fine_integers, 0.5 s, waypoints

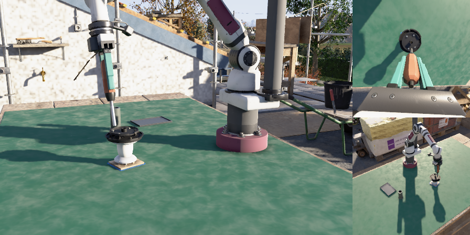R 438 14 228, -5 20 -98, -12 97 21, 28. Camera 615 1044 391, -33 -91 -24, -94 34 -1
43788,1377,22842,1967,-30822,-3235,2849

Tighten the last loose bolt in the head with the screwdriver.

43638,2708,23242,1314,-31436,-104,0
